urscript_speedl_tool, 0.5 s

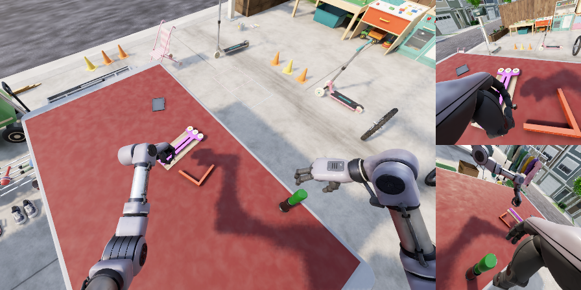R 314 580 204, 0 100 0, -93 0 37, 72, tips 15 3 124, 24 90 125, 5 90 125, -11 40 66, -27 38 59. L -215 758 394, 36 92 -13, -13 -9 -99, 0, tips 15 -39 108, 21 -51 110, 5 -44 67, -12 -41 60, -27 -39 54. Base. Head 0 58. Camera 1627, 0 85 53, 100 0 0

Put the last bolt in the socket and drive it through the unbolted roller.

speedl(in_tool([0.000, 0.000, 0.000, 0.00, 0.00, 0.00]), a=5) # right
rq_move(62) # right
set_thumb([0.000, 0.000, 0.000]) # right
set_index([0.000, 0.000, 0.000]) # right
set_middle([0.000, 0.000, 0.000]) # right
set_ring([0.000, 0.000, 0.000]) # right
set_little([0.000, 0.000, 0.000]) # right
speedl(in_tool([0.199, -0.066, 0.015, -0.09, 0.27, 0.16]), a=5) # left
rq_move(255) # left
set_thumb([0.000, -0.004, -0.002]) # left
set_index([-0.002, 0.004, -0.002]) # left
set_middle([0.000, -0.003, -0.007]) # left
set_ring([0.000, -0.001, -0.005]) # left
set_little([0.000, -0.004, -0.003]) # left
set_base([0.000, 0.000, 0.000])
set_head([0.00, 0.00])
